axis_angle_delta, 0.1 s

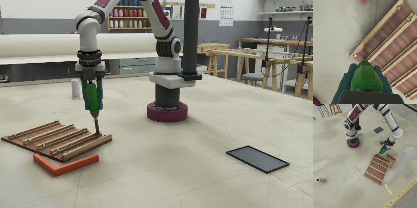R 354 175 133, -7 -16 -98, 91 -41 0, 29. Camera 574 1058 379, -43 -87 -26, -90 44 0

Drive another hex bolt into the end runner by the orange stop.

position: 0.2 0.4 0.4; rotation: -0.90 0.44 0.00 1.0; gripper: 0.0
